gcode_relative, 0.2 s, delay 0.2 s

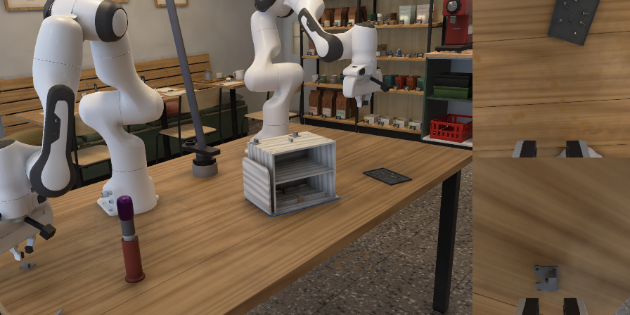R 186 -758 807, 0 0 -100, 42 -91 0, 20. L 431 439 1008, 0 0 -100, -7 -100 0, 24. Camera 1324 -1063 1343, -70 65 -30, 69 72 -6

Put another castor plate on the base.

T1 G91 G1 X-0.8 Y0.4 Z-8.6
